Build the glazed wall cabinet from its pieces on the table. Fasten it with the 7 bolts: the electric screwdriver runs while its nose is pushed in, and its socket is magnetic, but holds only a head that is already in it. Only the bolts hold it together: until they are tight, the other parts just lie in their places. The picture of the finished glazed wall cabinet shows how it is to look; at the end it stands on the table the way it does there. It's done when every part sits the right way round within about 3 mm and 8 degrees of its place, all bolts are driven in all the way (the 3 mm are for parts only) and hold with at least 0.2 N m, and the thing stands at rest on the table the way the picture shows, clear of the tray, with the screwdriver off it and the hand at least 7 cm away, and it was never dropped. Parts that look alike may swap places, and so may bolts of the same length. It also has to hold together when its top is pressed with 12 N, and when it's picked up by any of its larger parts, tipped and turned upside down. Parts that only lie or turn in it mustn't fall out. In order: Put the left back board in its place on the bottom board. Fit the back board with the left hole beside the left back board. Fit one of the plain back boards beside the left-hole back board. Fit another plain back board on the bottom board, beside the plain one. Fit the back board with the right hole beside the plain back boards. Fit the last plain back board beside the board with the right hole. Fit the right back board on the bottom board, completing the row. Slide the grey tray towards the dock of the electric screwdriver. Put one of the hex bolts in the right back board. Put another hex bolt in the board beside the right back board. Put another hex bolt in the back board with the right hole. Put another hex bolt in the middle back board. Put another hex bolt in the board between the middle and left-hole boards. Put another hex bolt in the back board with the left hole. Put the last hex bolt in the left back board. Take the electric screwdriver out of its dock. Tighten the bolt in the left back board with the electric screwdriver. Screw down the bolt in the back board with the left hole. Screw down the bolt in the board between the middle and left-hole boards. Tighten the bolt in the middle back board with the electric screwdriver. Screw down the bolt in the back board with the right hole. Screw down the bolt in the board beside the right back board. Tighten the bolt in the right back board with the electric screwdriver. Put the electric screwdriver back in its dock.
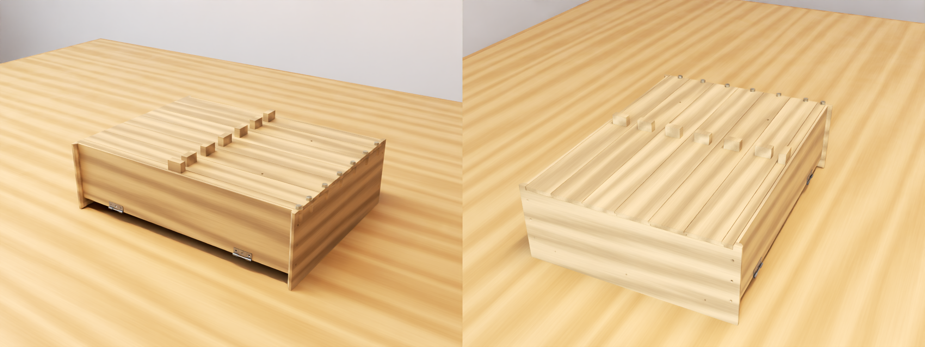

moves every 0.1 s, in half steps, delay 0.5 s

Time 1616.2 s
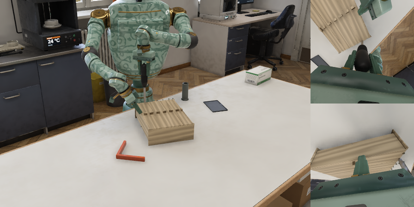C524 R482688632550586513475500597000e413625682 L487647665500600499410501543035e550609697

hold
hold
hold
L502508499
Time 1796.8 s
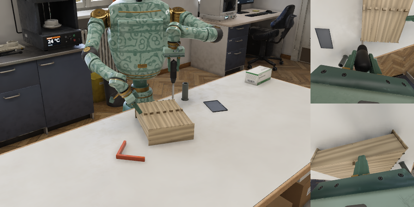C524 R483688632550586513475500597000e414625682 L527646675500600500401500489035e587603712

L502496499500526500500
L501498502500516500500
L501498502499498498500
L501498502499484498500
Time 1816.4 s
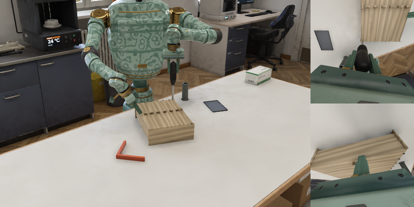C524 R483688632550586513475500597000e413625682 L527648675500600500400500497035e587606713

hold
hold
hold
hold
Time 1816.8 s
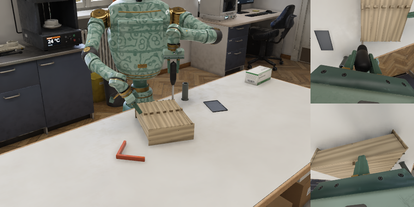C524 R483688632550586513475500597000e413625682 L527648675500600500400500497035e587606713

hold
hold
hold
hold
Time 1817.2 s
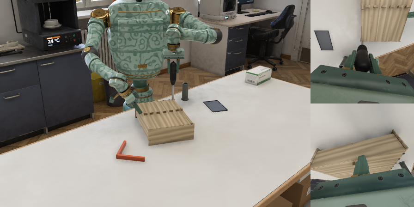C524 R483688632550586513475500597000e413625682 L527648675500600500400500497035e587606713

hold
hold
hold
hold
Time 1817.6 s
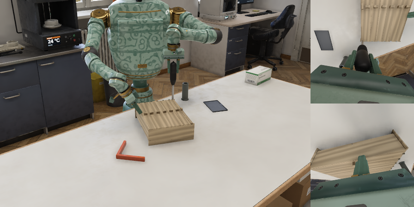C524 R483688632550586513475500597000e413625682 L527648675500600500400500497035e587606713

hold
hold
hold
hold
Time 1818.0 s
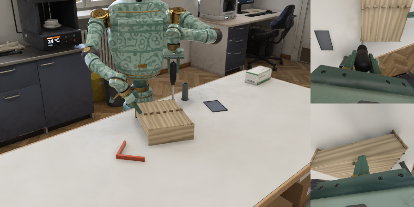C524 R483688632550586513475500597000e413625682 L527648675500600500400500497035e587606713

hold
hold
hold
hold
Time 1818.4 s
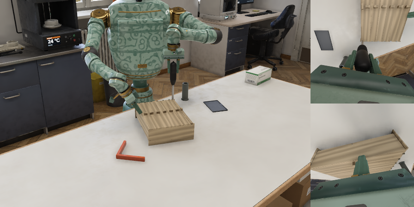C524 R483688632550586513475500597000e413625682 L527648675500600500400500497035e587606713

hold
hold
hold
hold
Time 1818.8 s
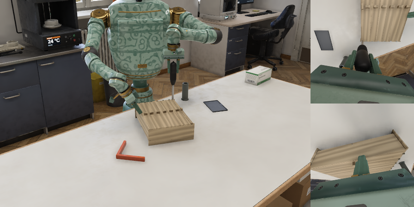C524 R483688632550586513475500597000e413625682 L527648675500600500400500497035e587606713

hold
hold
hold
hold
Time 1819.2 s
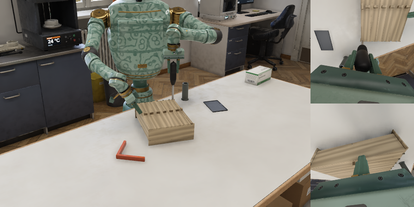C524 R483688632550586513475500597000e413625682 L527648675500600500400500497035e587606713

hold
hold
hold
hold
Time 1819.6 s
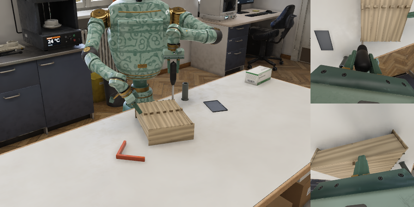C524 R483688632550586513475500597000e413625682 L527648675500600500400500497035e587606713

hold
hold
hold
hold
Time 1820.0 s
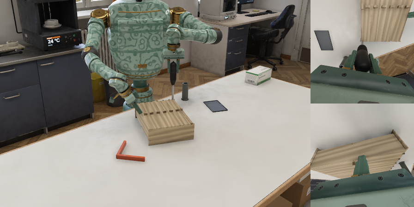C524 R483688632550586513475500597000e413625682 L527648675500600500400500497035e587606713

hold
hold
hold
hold
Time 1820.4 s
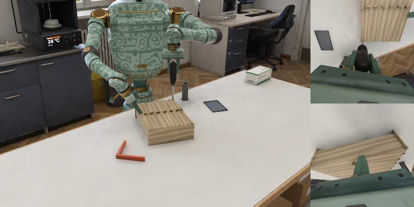C524 R483688632550586513475500597000e413625682 L527648675500600500400500497035e587606713

hold
hold
hold
hold
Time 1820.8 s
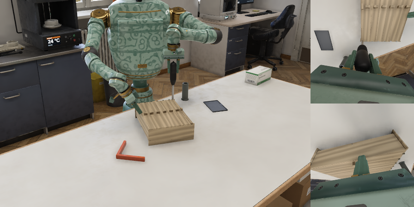C524 R483688632550586513475500597000e413625682 L527648675500600500400500497035e587606713

hold
hold
hold
hold
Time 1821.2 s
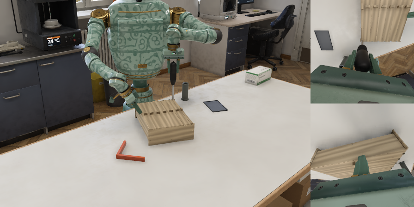C524 R483688632550586513475500597000e413625682 L527648675500600500400500497035e587606713

hold
hold
hold
hold
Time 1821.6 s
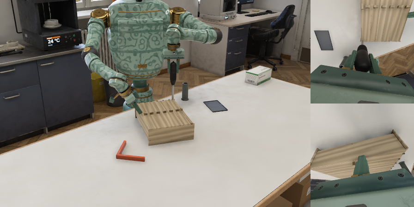C524 R483688632550586513475500597000e413625682 L527648675500600500400500497035e587606713

hold
hold
hold
hold
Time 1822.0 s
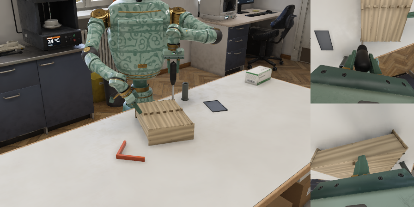C524 R483688632550586513475500597000e413625682 L527648675500600500400500497035e587606713

hold
hold
hold
hold
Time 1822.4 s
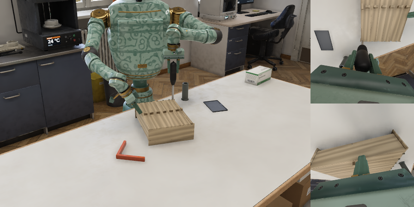C524 R483688632550586513475500597000e413625682 L527648675500600500400500497035e587606713

hold
hold
hold
hold
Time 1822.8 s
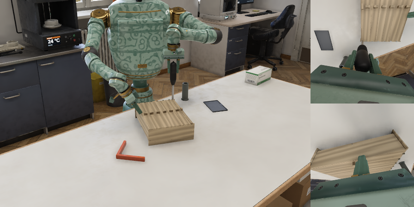C524 R483688632550586513475500597000e413625682 L527648675500600500400500497035e587606713

hold
hold
hold
hold
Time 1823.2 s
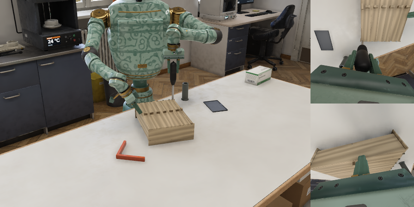C524 R483688632550586513475500597000e413625682 L527648675500600500400500497035e587606713

hold
hold
hold
hold
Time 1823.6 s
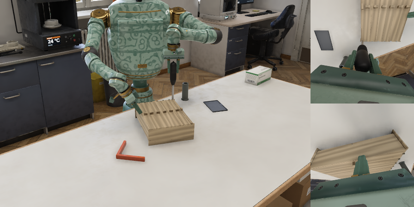C524 R483688632550586513475500597000e413625682 L527648675500600500400500497035e587606713

hold
hold
hold
hold
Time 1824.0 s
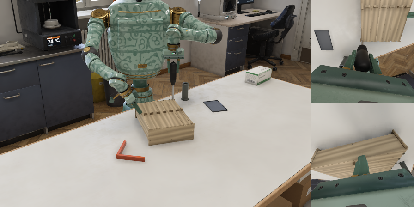C524 R483688632550586513475500597000e413625682 L527648675500600500400500497035e587606713

hold
hold
hold
hold
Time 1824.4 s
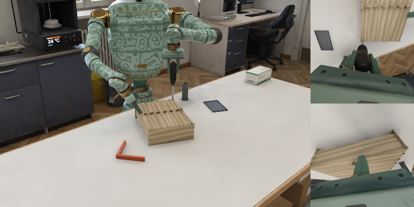C524 R483688632550586513475500597000e413625682 L527648675500600500400500497035e587606713

hold
hold
hold
hold
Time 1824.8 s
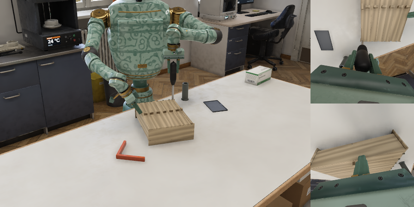C524 R483688632550586513475500597000e413625682 L527648675500600500400500497035e587606713

hold
hold
hold
hold
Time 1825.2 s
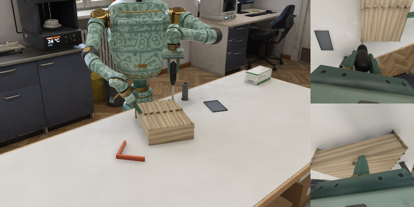C524 R483688632550586513475500597000e413625682 L527648675500600500400500497035e587606713

hold
hold
L500506500
L500500500
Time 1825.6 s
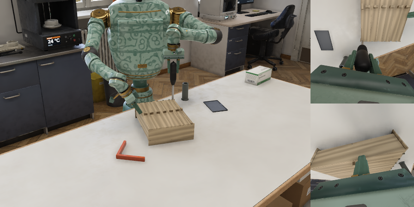C524 R483688632550586513475500597000e413625682 L527648675500600500400500497035e587606713

L502494499
L502490499
L500486500
L500476500
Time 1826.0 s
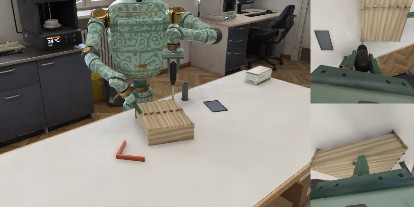C524 R483688632550586513475500597000e413625682 L527648675500600500400500497035e587606713

L498466501
L500458500e499474494
L500454500
L497458499
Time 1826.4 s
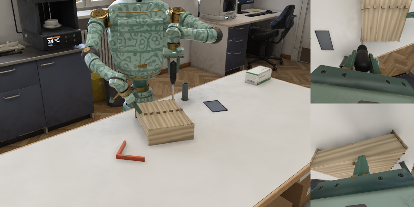C524 R483688632550586513475500597000e413625682 L527647675500600500400500497035e587605713

L497470499
L499486498
hold
hold
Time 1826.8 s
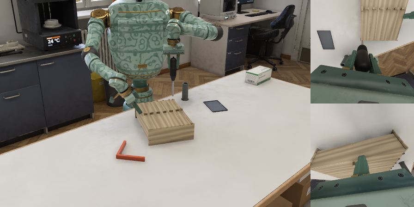C524 R483688632550586513475500597000e413625682 L527641675500600500400500497035e587601712

hold
hold
hold
hold
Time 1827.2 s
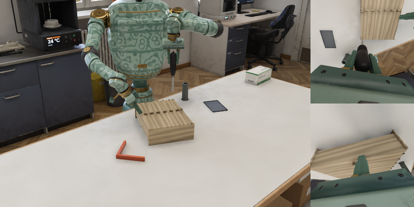C524 R483688632550586513475500597000e413625682 L526635675500600500400500497035e587596711

hold
hold
hold
hold
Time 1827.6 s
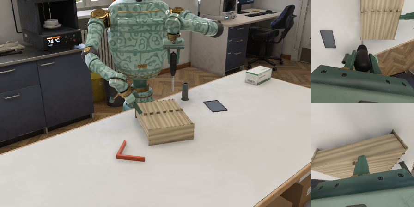C524 R483688632550586513475500597000e413625682 L526635675500600500400500497035e587596711

hold
hold
hold
hold
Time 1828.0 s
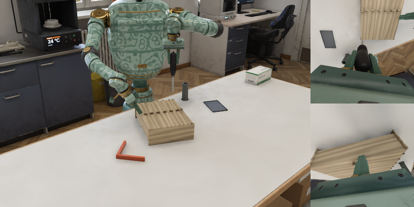C524 R483688632550586513475500597000e413625682 L526635675500600500400500497035e587596711

hold
hold
hold
hold
